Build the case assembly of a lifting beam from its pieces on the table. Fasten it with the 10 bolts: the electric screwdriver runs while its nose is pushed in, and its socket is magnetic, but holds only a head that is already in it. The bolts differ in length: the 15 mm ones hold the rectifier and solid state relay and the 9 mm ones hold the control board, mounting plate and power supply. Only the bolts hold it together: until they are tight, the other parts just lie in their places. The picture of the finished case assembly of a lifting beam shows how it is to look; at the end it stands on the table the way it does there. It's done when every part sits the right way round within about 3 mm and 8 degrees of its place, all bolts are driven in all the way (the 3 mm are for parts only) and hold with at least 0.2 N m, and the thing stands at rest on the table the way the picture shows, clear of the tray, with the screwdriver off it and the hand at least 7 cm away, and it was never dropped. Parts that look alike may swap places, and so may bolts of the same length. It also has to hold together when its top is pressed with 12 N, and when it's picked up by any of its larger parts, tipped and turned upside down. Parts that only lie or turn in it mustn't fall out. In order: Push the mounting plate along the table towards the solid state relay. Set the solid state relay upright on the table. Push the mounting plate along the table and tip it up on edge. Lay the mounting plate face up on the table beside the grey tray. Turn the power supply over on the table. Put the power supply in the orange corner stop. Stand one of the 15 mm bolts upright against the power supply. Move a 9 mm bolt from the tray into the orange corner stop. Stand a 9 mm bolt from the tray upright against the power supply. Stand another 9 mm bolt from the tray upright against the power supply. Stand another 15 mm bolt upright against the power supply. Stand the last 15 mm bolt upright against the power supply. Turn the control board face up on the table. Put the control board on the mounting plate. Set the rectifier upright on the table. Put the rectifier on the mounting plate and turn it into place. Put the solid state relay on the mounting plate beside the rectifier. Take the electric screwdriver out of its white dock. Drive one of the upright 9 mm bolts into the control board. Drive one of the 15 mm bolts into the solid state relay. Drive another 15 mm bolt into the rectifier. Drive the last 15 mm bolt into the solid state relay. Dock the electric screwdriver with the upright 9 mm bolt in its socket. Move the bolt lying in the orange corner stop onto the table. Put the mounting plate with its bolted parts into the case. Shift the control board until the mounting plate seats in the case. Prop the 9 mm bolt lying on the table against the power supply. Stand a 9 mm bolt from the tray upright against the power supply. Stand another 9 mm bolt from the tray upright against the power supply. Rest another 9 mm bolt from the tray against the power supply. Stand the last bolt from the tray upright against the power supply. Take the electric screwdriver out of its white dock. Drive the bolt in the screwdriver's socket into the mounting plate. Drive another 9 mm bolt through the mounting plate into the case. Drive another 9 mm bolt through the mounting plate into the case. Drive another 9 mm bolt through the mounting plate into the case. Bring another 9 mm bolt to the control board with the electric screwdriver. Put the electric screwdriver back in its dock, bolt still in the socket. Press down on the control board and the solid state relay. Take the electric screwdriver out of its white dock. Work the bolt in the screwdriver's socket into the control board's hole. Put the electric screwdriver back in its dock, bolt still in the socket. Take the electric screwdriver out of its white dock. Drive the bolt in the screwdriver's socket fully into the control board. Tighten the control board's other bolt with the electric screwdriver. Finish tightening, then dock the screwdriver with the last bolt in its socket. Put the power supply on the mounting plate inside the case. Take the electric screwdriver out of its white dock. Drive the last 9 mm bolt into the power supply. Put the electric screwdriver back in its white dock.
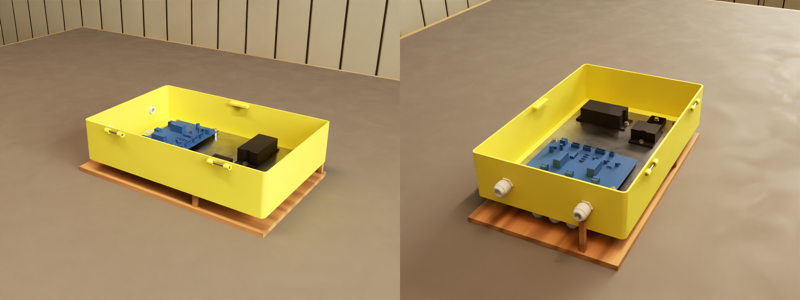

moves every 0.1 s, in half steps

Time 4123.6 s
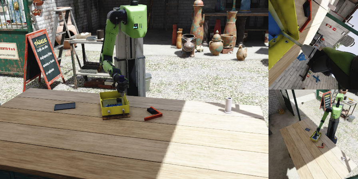C521 R470656658466509406594510467000t536565601i519534573m506533572r491530567e441642779

hold
hold
hold
hold
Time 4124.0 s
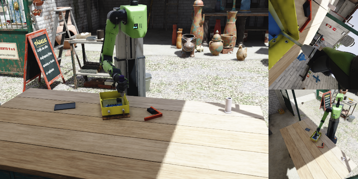C521 R470656658466509406594510467000t536566601i519534573m506533572r491530567e441642779

hold
R500506500500500500500
R498512505499498498500r499513484
R497512508498498496500
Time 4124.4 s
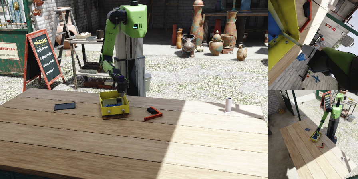C521 R470656658466508406594509467000t536565601i519534573m506533572r491530567e441642780

R497512508496498497500m500512485
R499512507496498495500
R497512508497498495500
R493514508497496493500
